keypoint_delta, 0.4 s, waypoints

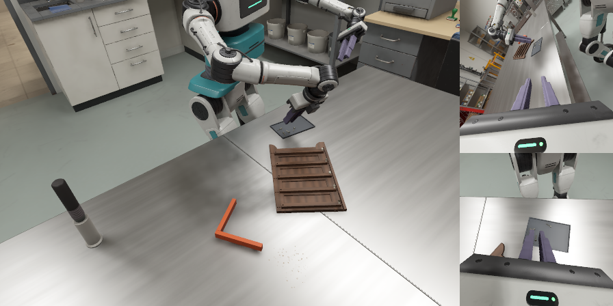R 169 640 947, -33 83 45, 87 7 49, 14. L 470 579 1331, -42 41 -81, -53 61 59, 27. Base. Camera 703, -5 64 77, 100 8 0

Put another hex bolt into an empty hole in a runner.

R510555478481469534479464538 L500500500
